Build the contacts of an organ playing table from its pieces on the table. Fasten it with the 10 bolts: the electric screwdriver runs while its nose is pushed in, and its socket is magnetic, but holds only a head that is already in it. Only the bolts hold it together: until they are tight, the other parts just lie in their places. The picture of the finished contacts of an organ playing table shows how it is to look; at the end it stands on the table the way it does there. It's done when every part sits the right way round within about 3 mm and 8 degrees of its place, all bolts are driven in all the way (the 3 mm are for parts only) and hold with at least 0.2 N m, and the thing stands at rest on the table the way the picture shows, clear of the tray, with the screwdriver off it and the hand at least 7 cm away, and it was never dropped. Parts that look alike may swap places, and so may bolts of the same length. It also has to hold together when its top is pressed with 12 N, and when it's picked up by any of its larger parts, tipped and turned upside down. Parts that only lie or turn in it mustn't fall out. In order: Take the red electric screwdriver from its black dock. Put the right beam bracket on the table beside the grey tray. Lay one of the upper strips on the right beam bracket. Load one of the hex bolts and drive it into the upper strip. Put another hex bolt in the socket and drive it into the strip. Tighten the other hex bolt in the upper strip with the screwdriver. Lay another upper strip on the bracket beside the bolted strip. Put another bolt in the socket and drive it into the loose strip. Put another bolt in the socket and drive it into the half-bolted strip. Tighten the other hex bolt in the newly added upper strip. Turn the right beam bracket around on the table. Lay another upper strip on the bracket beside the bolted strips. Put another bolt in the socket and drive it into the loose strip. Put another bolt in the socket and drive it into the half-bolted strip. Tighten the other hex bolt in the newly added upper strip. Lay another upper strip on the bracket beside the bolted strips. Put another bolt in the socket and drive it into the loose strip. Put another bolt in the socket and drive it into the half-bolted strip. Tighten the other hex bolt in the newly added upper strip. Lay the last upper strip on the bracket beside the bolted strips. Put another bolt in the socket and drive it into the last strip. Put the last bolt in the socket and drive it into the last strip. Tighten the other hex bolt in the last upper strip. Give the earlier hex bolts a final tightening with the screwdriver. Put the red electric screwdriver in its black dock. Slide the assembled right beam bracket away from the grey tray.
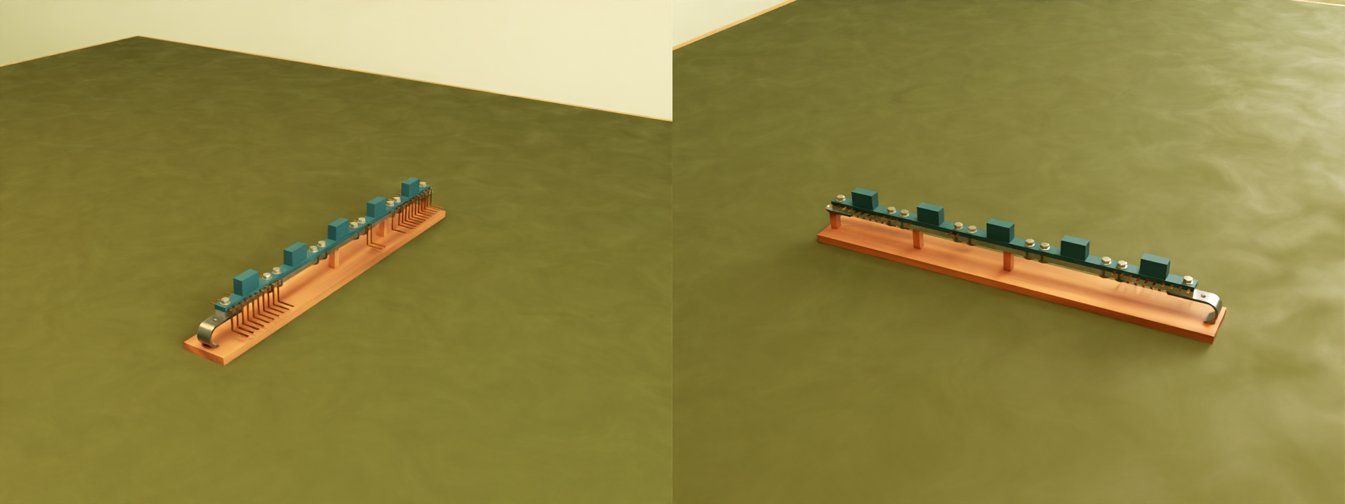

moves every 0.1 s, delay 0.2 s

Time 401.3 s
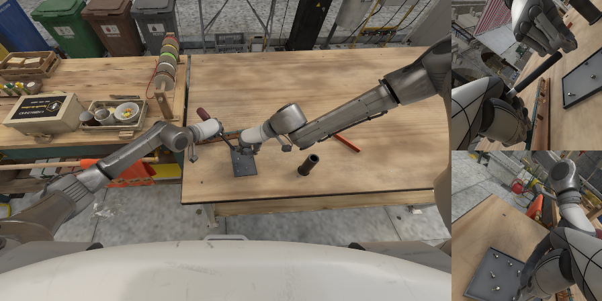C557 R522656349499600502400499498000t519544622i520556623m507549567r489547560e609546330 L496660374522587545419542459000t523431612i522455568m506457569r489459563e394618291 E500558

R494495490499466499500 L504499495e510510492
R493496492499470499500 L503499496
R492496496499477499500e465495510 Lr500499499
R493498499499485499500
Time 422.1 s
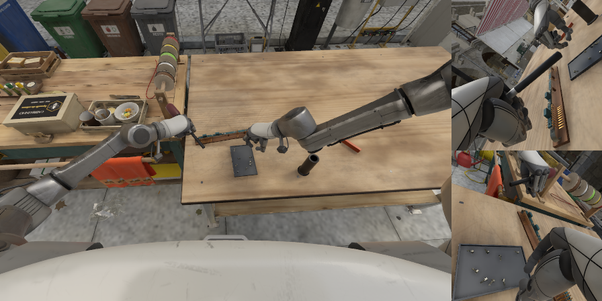C557 R530655356500600500415500552002t518538623i519564623m507547579r489543572e618550324 L466652372521586546419542459000t523432612i523455568m506456569r489459563e376609279 E500558

L500498499
hold
hold
Li500501500
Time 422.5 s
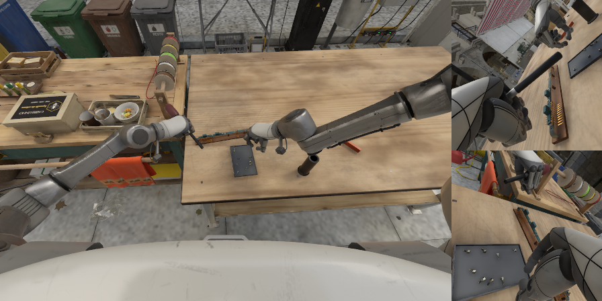C557 R531656357500600501417500555002t518538623i519564623m507547579r489543572e619551323 L465653372521586546419542458000t523432612i522454568m506457569r489459563e376609278 E500558

hold
Lr500499498
Lm500497497
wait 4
Lm500496498
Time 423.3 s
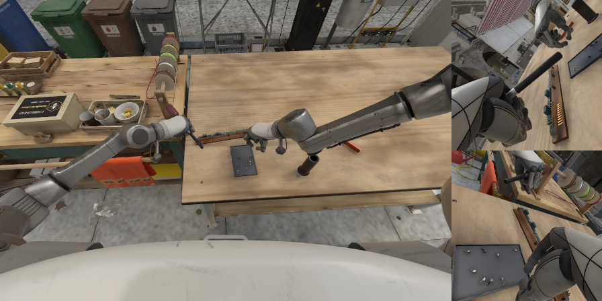C557 R531656357500600501416500555002t518538623i519564623m507547579r489543572e619551323 L465653372521586546419542458000t523432613i522455568m506457569r489460563e376609278 E500558

Lr500498499
hold
hold
Lr499498498
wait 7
Lr500499498
hold
hold
hold
hold
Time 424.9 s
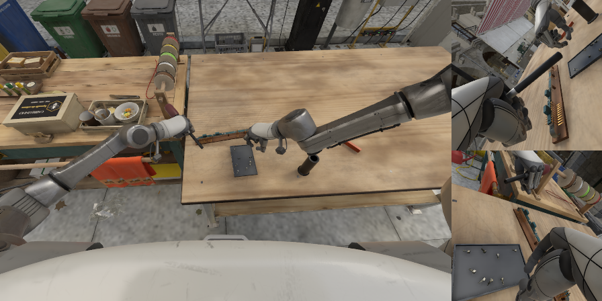C557 R531656357500600501416500555002t518538623i519564623m507547579r489543572e619551323 L465653372521586546419542458000t523432613i522455568m506456569r489459563e376609278 E500558

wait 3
Li499501500
Lr501498499
Lm501497497
hold
Lr500499499
hold
Lr499499499
Lm499497498
R500500498 Li500500499
R498500492
R496501485500501500500
R492504474500502500500
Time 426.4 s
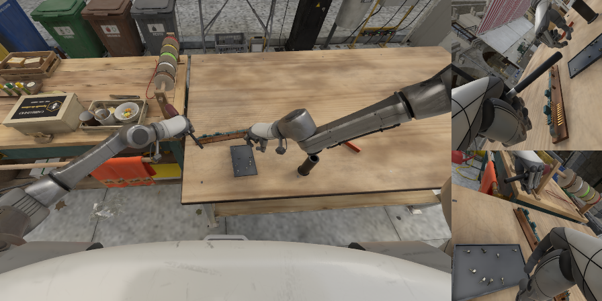C557 R531656357500600501416500555002t518538623i519564623m507547579r489543572e619551323 L465653372521586546419542458000t523432613i522455568m506457569r489459563e376609278 E500558

R489507466500502500500 Li500501500
R490508470500502500500 Lr500498498
R494508479
R497505489
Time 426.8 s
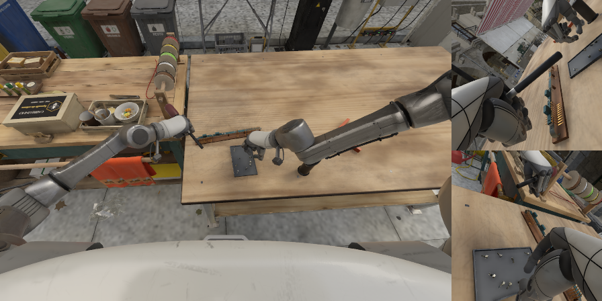C557 R527658347500600501418500557002t518538623i519564623m507547579r489543572e619556322 L465653372521586546419542458000t523432613i522455568m506457569r489459563e376609278 E500558

hold
R500499498
hold
R501499499
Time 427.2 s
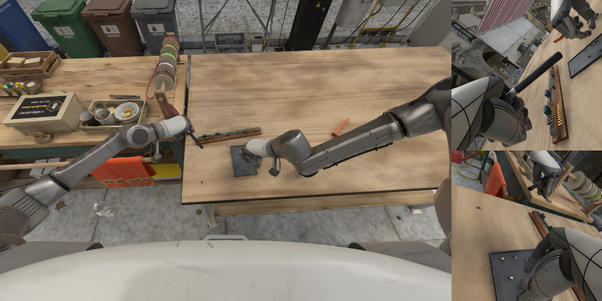C557 R525660341500600501418500558002t518538623i519564623m507547579r489543572e619561321 L465653372521586546419542458000t523432613i522455568m506457569r489459563e376609278 E500558

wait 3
Li501500500r499499498
Lm500496498
hold
hold
Li499501500
hold
hold
Lr500498499
hold
hold
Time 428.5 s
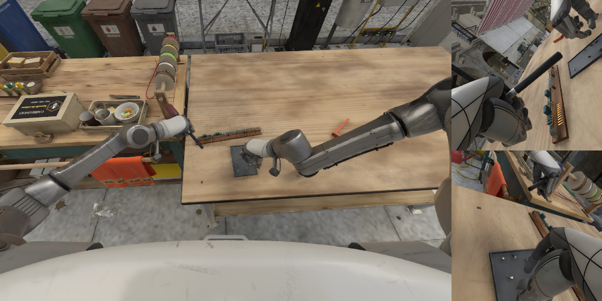C557 R526660341500600501418500558002t518538623i519564623m507547579r489543572e619560321 L465653372521586546419542458000t523432613i522455568m506456569r489459563e376609278 E500558

hold
Lr501499498
Lm500497498
hold
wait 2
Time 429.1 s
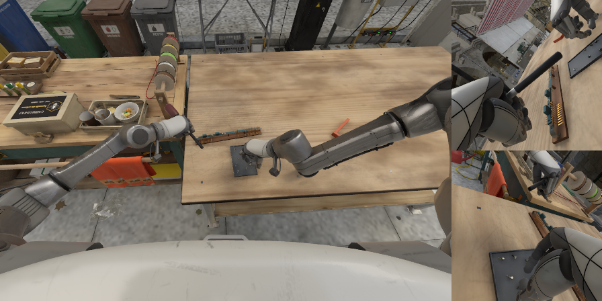C557 R526660341500600501418500558002t518538623i519564623m507547579r489543572e619560321 L465653372521586546419542458000t523432613i522455568m506456569r490459563e376609278 E500558

Lr499499499
hold
hold
hold
Li500500499m500497497
Lr500498498
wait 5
Lm500497498
Li499501500
hold
hold
hold
hold
R499501499
R498503498
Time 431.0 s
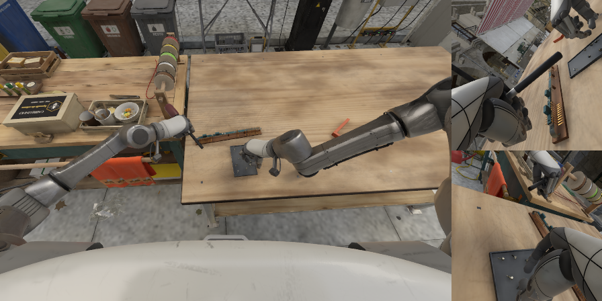C557 R526660341500600501418500558002t518538623i519564623m507547579r489543572e619560321 L465653372521586546419542458000t523432613i522455568m506457569r489459563e376609278 E500558

R497506496
R495509495
R495511495e494511502
R496511496501501500500 Li501500500
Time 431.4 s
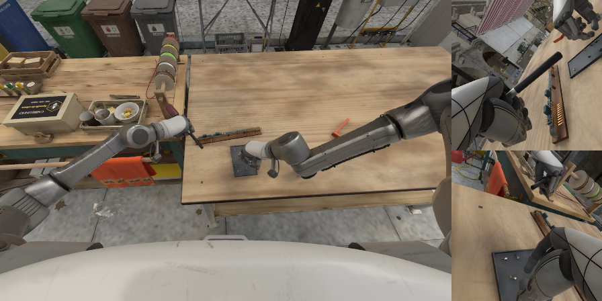C557 R524662340500600501418500558002t518538623i519564623m507547579r489543572e619562321 L465653372521586546419542458000t523432613i522455568m506457569r489459563e376609278 E500558

R497509497
R498506497
R500505498
R500504499
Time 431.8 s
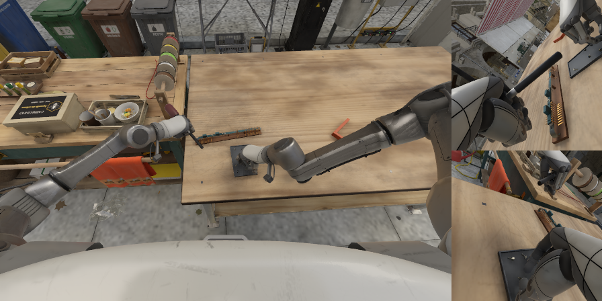C557 R523667339501600502419500558002t518538623i519564623m507547579r489543572e617568322 L465653372521586546419542458000t523432613i523455568m506457569r489459563e376609278 E500558

R500503499 Lr499499499
R500502499 Li499501500
Lm500496498
hold
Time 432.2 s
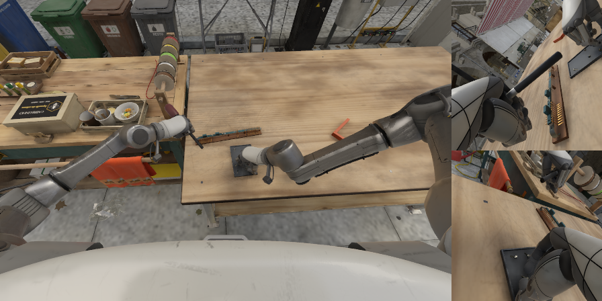C557 R522669339501600502419499558002t518538623i519564623m507547579r489543572e616570321 L465653372521586546419542458000t523432613i523455568m506457569r489459563e376609278 E500558

Lr500498499
Ri499500501
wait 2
R501500499t500503500i500498501 Lm500497498r500499498
Rt501506500i501495500
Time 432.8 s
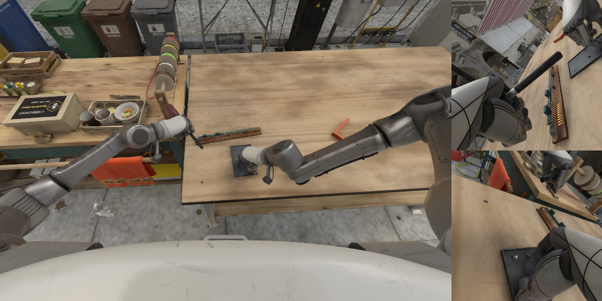C557 R522669339500600502419499558001t518538623i519564624m507546579r489543572e616570321 L465653372521586546419542458000t523432613i522455569m506456569r489459564e376609278 E500558

hold
Rt501506500i501494500
Ri500495500
Rt500502499i500499499 Lr501499498
Rt501506498i501495498m500501499r500501498
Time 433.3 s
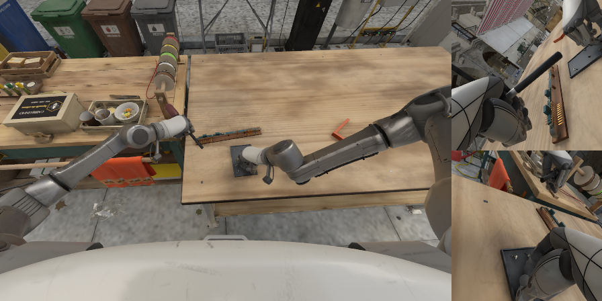C557 R522669339500600502419499558000t518544623i520559624m507547579r489543572e617570321 L465653372521586546419542458000t523432613i522455568m506456569r489459563e376609278 E500558

Rt501507497m500500497r500500497 Li500501499
Rt501507498i501494498r500500497
Rt501507497m500500497r500500497
Rt501507497m500500497r500500497 Lr499498499
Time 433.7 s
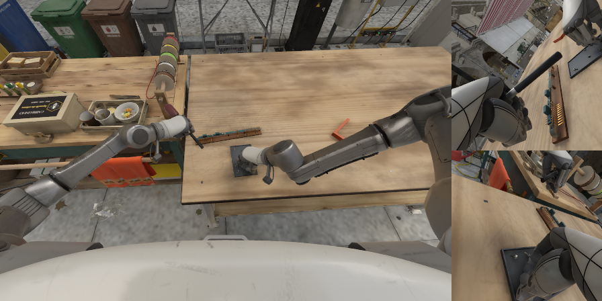C557 R523669339500600502419499558000t519546623i520557623m507547578r489544570e617570321 L465653372521586546419542458000t523432613i522455568m506457569r490460563e376609279 E500558

R500499499t501507497m500500497r500500497
R500497499t501507497m500500497r500500497 Lm499497498
R500495499t501507497m500500497r500501497
R501494499t501507497m500500497r500501497 Li500500499
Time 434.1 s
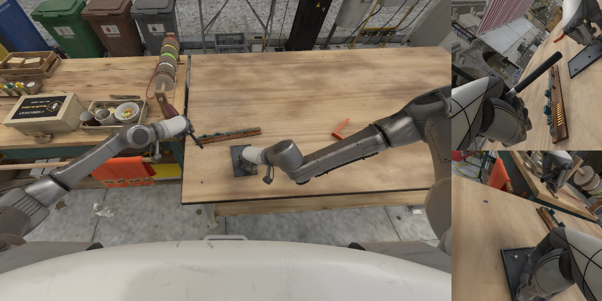C557 R522669339500600502419499558000t519546623i520557624m507547574r489543566e617570321 L465653372521586546419542458000t523432613i522455568m506456569r489459563e376609278 E500558

R501493500t501507497m500500497r500501497
R501493500t501507497m500500497
R500494499t501507497m500501497r500501498
R500496499t501507497 Lm500497498
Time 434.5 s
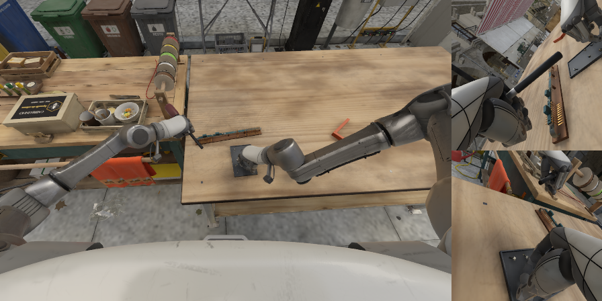C557 R523667339500600502419499558000t519546623i520557624m507547571r489544562e617568321 L465653372521586546419542458000t523432613i522455568m505457569r489459563e376609278 E500558

Rt501507497m500501499r500502499
Rt501507497 Lr500499498
Rt501507497 Lm501497498
Rt501507497 Li500501500
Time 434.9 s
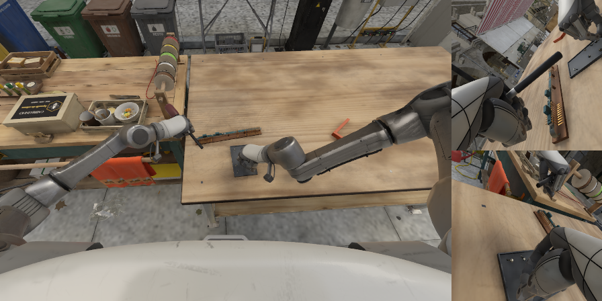C557 R522665339500600502419499558000t519546623i520557624m507548568r489546561e617567322 L465653372521586546419542458000t523432613i522455568m505457569r489459563e376609278 E500558

Rt501507497
Rt501507497
Rt501507497
Rt501507497
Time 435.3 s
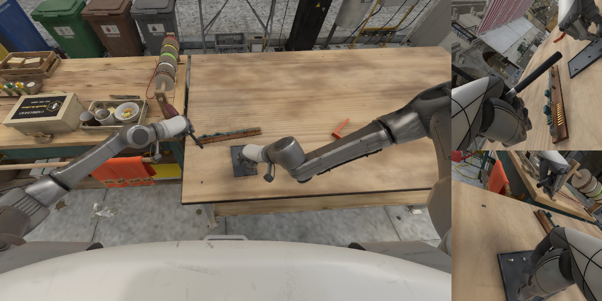C557 R522665339501600502419499558000t519546623i520557624m507548568r489547560e617567322 L465653372521586546419542458000t523432613i522455568m506457569r489459563e376609278 E500558

hold
hold
hold
Li499500500m499497497
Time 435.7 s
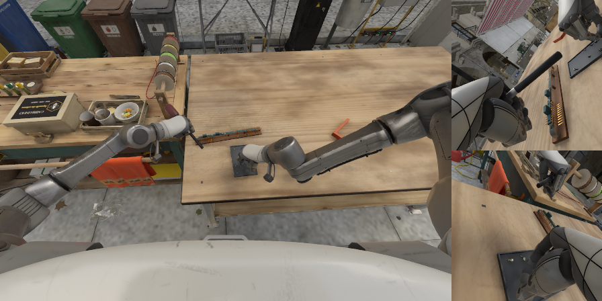C557 R522665339501600502419499558000t519546623i520557624m507548568r489547560e617567322 L465653372521586546419542458000t523432613i522455568m506457569r489459563e376609278 E500558

R500497499500498500500 L504498499
R500493498500494500500 L509499500
R501488499500487500500e497478508 L517501502m500497498
R501485500500479500500 L527504504e517509515
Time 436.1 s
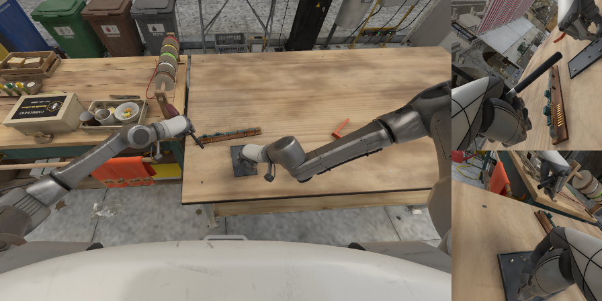C557 R522664339501600502417500556000t519546623i520557624m507548568r489547560e617566322 L466653373521586546419542458000t523432613i522455568m506457569r489459563e376609279 E500558

R500485500500473500500 L533506505
R499487500499469500500t501506497 L537506504r499498499
R499490500499468500500 L538506502
R498491501499467500500 L537506501e530515511
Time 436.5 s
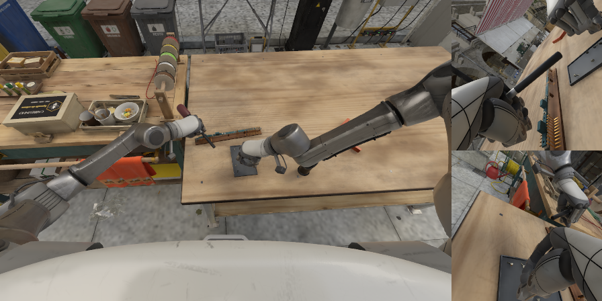C557 R522659339500600503404499526000t519546623i520557624m507548568r489547560e615555325 L478656375521586546419542458000t523432613i522455568m506457569r489459563e383613284 E500558

R498492501499467500500 L535506498i501500500
R497493502499468500500 L531505494
R496494503499468499500 L524505492r500498498
R494494505500469499500 L515502492
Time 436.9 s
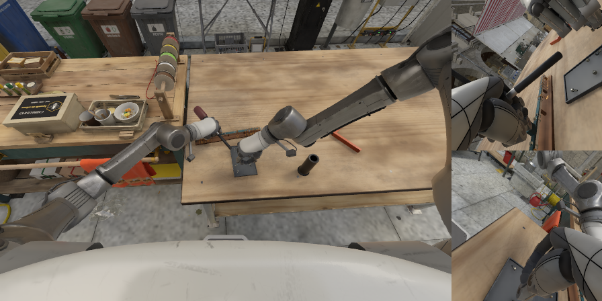C557 R521656340499600502402499478000t519546623i520557624m507548568r489547560e606544332 L494659375521587545419542458000t523432613i522455568m506457569r489459564e396621287 E500558

R493495507500473499500 L508501493
R491496508499480500500 L504500494
R492497507499488500500 Li499501500
R495498504 Lr500499498
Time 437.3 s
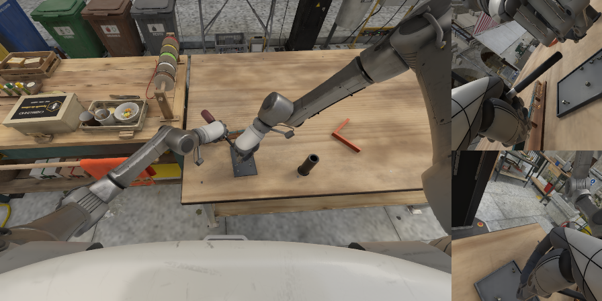C557 R519654342498600502420499440000t519546623i520557624m507548568r489547560e592539338 L500661372521586546419542458000t523432613i523455568m506457569r489459563e402626285 E500558

R498499501500499499500 L501498499
hold
R500499499
hold
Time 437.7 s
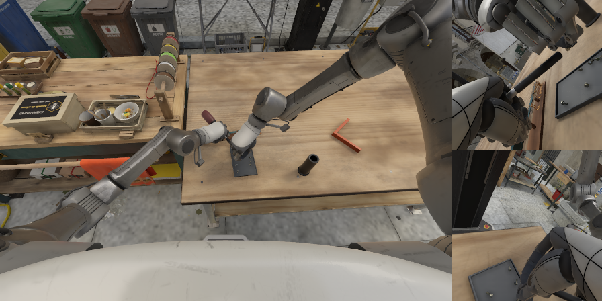C557 R517653344499600501425499434000t519546623i520557624m507548568r489547560e587539340 L500661372521586546419542458000t523432613i522455569m506457569r489459563e403626285 E500558

Lr501498498
hold
hold
hold
Lr499498499
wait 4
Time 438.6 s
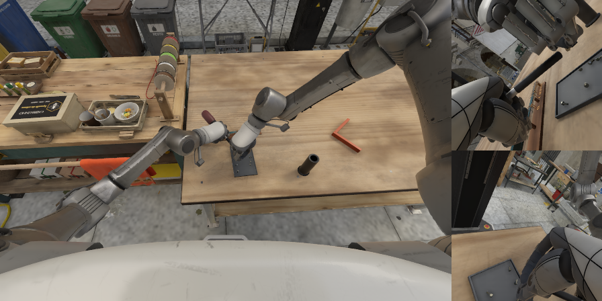C557 R517653344499600501425499434000t519546623i520557624m507548568r489547560e587539340 L500661372521586546419542458000t523432613i522455569m506457569r489459563e403626285 E500558

hold
Lr500499498
hold
Li500500499
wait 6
Li500501500m500496499
hold
R500499500500502501500
R500498502500507503500 Lr499498499
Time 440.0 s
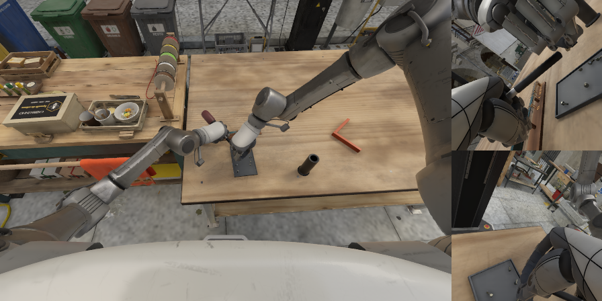C557 R517653344499600501425499434000t519546623i520557624m507548568r489547560e587539340 L500661372521586546419542458000t523432613i522455568m506457569r489459563e403626285 E500558

R500498503500512504500 Lm500497498
R499498503498514503500
R498498502497512501500
R497498502498507500500
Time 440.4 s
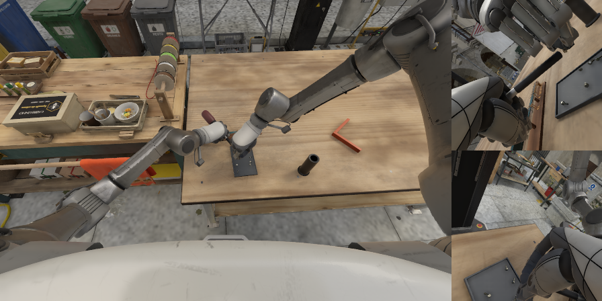C557 R517653345495600501419497442000t519546623i520557624m507548568r489547560e592540338 L500661372521586546419542458000t523432613i522455568m506456569r489459564e403626285 E500558

R497498501
Lr500499498
R499499500501500501500
R499498500 Li500501499m500497497
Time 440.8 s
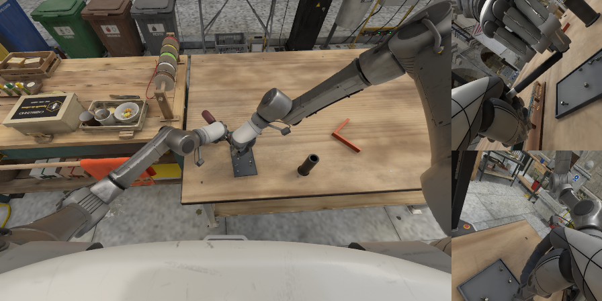C557 R516652347495600498412494452000t519546623i520557624m507548568r489547560e593541338 L500661372521586546419542458000t523432613i522455568m506456569r489459564e403626285 E500558

hold
R498498499 Lr501498498
R498499499
R499498499500499500500
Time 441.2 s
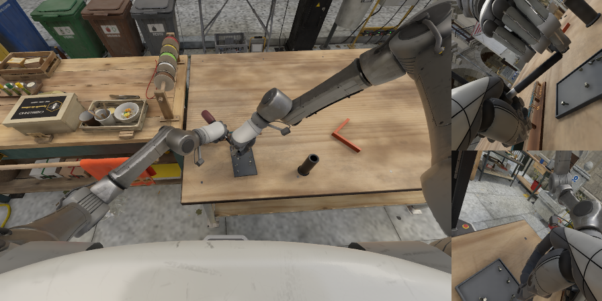C557 R515652347494600498413494452000t519546623i520557624m507548568r489547560e594542338 L500661372521587545419542458000t523432613i522455568m506457569r489459563e403626285 E500558

R500498499501496499500
R500499499503492499500
R499500499504489500500 Lr499499499
R500500499505486499500
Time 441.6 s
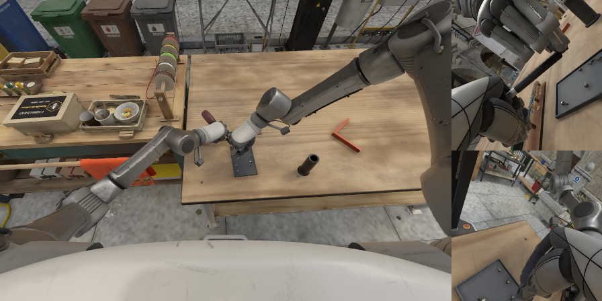C557 R515652347494600499414495450000t519546623i520557624m507548568r489547560e593541338 L500661372521587545419542458000t523432613i522455568m506457569r490459563e403626285 E500558

R500499499505486499500
R499499500503491500500i501494497
R499499501 Li499500500
R499498502500501500500 Lm500497498
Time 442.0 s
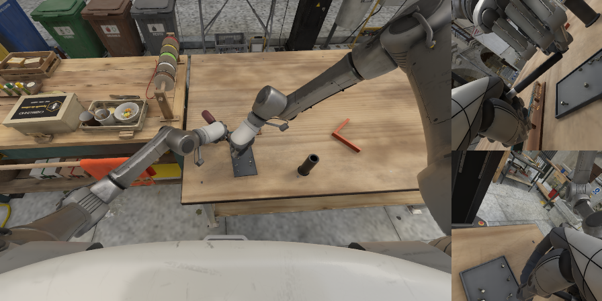C557 R515652347495600505425499434000t519546623i520557624m507548568r489547560e588539339 L500661372521586546419542458000t523432613i522455568m506457569r489459563e403626285 E500558

R498498502500503500500
R497498502 L501498498501500501500
R496497502
R496497502500500500500
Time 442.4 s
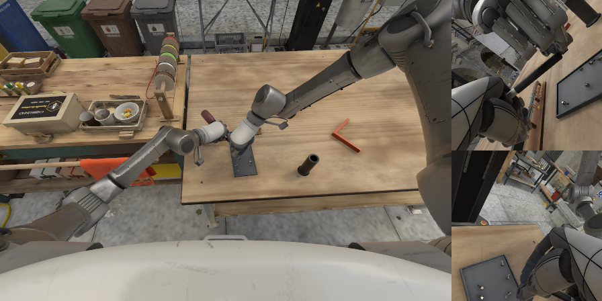C557 R515652348495600505425499434000t519546623i520557624m507548568r489547560e588539340 L500661372521587545419542458000t523432613i522455568m506457569r489459563e402626285 E500558

R497498502 L501499497
R498497502
R498497502t501504498i501495496 Li501500500
R498498502t500504499i500495498m500500502r500499501
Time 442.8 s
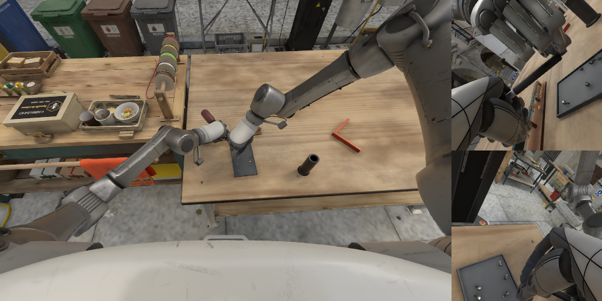C557 R514652348495600505425499434000t519546622i520558625m507548568r489547560e587539340 L500661373521587545419542459000t523432613i522455568m506457569r489459563e402625285 E500558

R499500502r500499502
R499500500t500504499i500495498
R500501498 Lr500498499
R502501496i501496498m500500502r500500501
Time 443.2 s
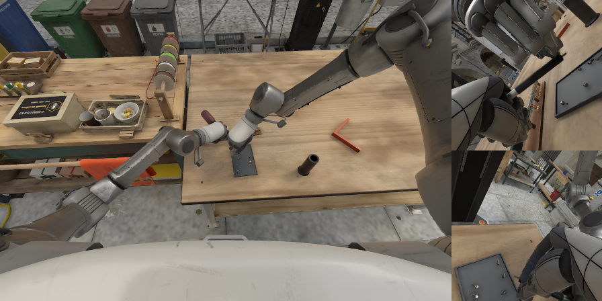C557 R513651349495600505425499434000t519547622i520556624m507548569r489546561e587539340 L500662372521586546419542459000t523432613i523455569m506457569r489460563e403626285 E500558

R505501494r500499502 Li499501499
R506501493
R505502493
R505502493
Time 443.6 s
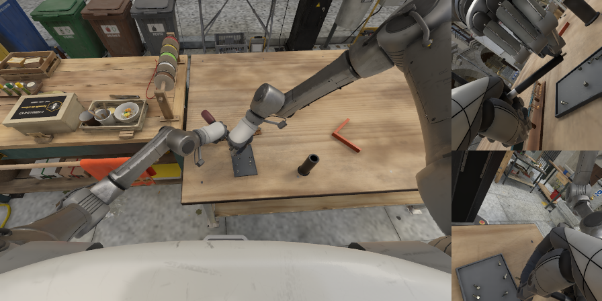C557 R514651348495600505425499434000t519547622i520556624m507548571r489546563e587539340 L500661372520586546419542459000t523432613i523455569m506457569r489459563e403626284 E500558

R505501494m500500501 Li500500499
R505501495t500502499i500497498
R504500495t500503499i500496498m500499502r500500501
R503496495
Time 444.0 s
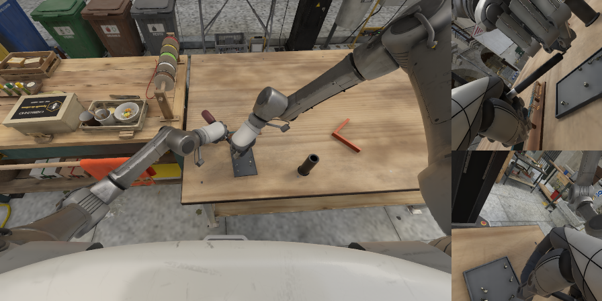C557 R516653346495600505425499434000t519548622i520556624m507548571r489545564e590539339 L500661372521586546419542459000t523432613i522455568m506457569r489459563e403626285 E500558

R501491496499500499500t500505498i501495497m499500500r499500500
R499487497498500498500t500504498m500501499r500500499
R496485497498500498500t500504498
R495485497498500498500t500505498i501494497m500500498r500501498
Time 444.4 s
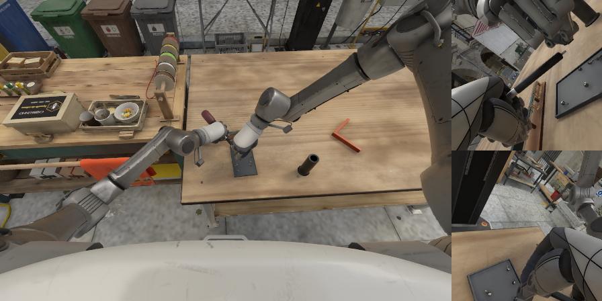C557 R517651344495600504425499434000t519547622i519557624m507547573r489545565e591538339 L500661372521586546419542459000t523432613i522455568m506457569r489459563e403626285 E500558

R497488497498500498500m500500498r500501498
R498493499m500501497r500501498
R499498499499500500500t500505498r500501498
R500499499t500505498 Lr501498498
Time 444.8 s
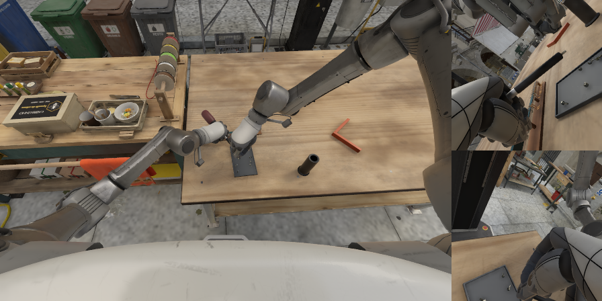C557 R516645343498600502425500434000t519547622i520556624m507548571r489546563e588532339 L500661372521586546419542459000t523432613i522455568m506457569r489459563e403626285 E500558

Rt500505498
Rt500505498
Rt500505498
Rt500505498 Lr499498498
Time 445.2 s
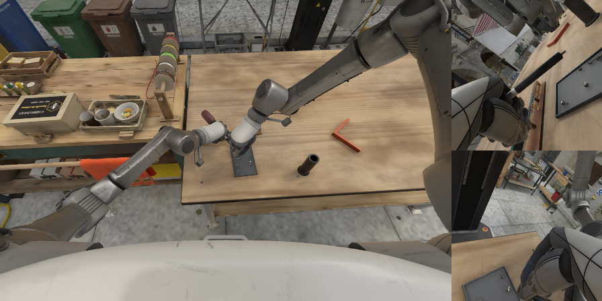C557 R516645343498600501425499434000t519547622i520556624m507549569r489547561e588532339 L500661372521586546419542459000t523432613i522455568m506457569r490459563e403626285 E500558

Rt500505498
Rt500505498
Rt500505498
Rt500505498
Rt500505498 Lr500498499
Rt500505498
Rt500505498
Rt500505498
Rt500505498
Rt500505498 Li500501500
Rt500505498
Rt500505498
